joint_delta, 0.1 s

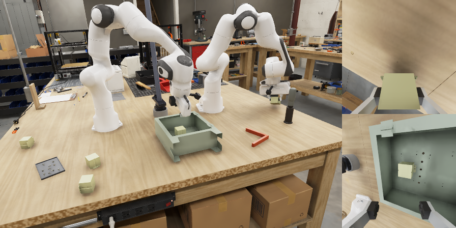R joints 58 12 -14 126 21 61 -62, 385 7 175, -39 0 -92, 92 3 -39, 66. L joints -20 26 -47 145 75 28 -15, 190 774 58, 20 5 -98, -87 -45 -21, 48. Camera 1413 -332 582, -89 26 -37, 30 95 -5

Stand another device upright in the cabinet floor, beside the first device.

R475478478497461511483502 L497499503498461499414490
